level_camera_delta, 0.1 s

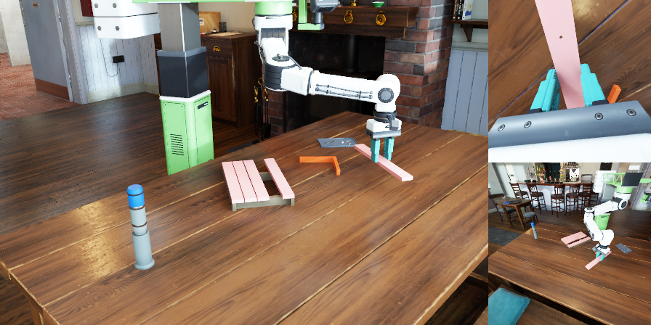R 422 535 1389, 0 100 0, -97 0 -23, 34. Base. Camera 625, -1 36 93, 100 3 0

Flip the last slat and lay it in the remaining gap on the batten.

R467495500500468500466 B500500500
